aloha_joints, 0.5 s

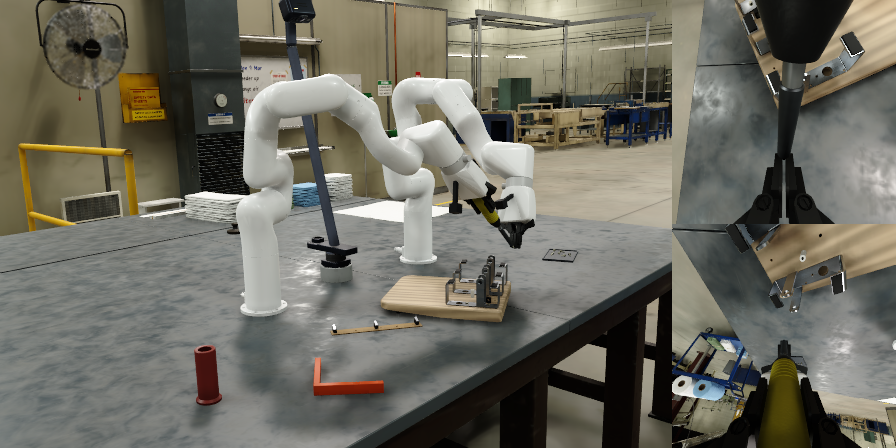R joints 22 7 29 119 39 22 104, 431 149 253, 15 63 -76, -98 1 -19, 33. L joints 5 -10 -6 148 36 38 -119, 454 284 133, 17 -37 -91, -99 -5 -16, 3. Camera 1361 -1286 538, -71 68 -19, 69 72 -4
[0.080, -0.175, -0.104, 2.588, 0.625, 0.660, -2.070, 0.03, 0.386, 0.124, 0.503, 2.085, 0.685, 0.388, 1.811, 0.37]

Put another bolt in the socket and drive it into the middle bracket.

[0.013, -0.184, -0.033, 2.602, 0.671, 0.639, -2.149, 0.00, 0.388, 0.120, 0.504, 2.091, 0.687, 0.377, 1.812, 0.00]
